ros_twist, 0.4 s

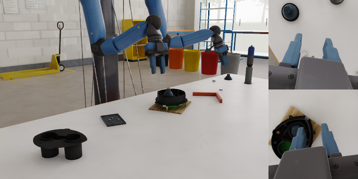R 484 -120 182, 35 -19 -92, -35 -93 6, 32. L 379 598 124, 21 33 -92, 82 -57 -2, 44. Base. Camera 1272 -910 389, -75 62 -25, 64 77 -1

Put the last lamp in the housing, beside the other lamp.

right_twist: {linear: {x: 0.000, y: 0.000, z: 0.000}, angular: {x: 0.00, y: 0.00, z: 0.00}}
right_gripper: {position: 0.032}
left_twist: {linear: {x: -0.082, y: 0.144, z: -0.051}, angular: {x: 0.03, y: -0.08, z: 0.19}}
left_gripper: {position: 0.044}
cmd_vel: {linear: {x: 0.000, y: 0.000}, angular: {z: 0.000}}
